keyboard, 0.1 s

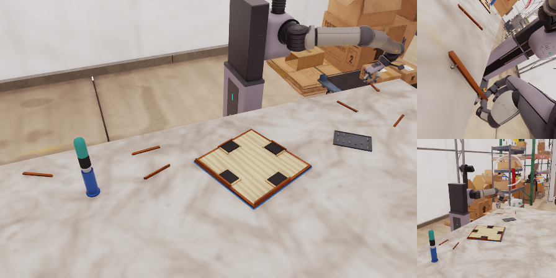R 821 920 1653, 0 100 1, -100 0 -9, 0, tips 15 30 90, 15 49 91, 6 38 53, -8 36 47. Base. Camera 914, 0 61 79, 100 0 0

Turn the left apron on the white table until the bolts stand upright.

> x1
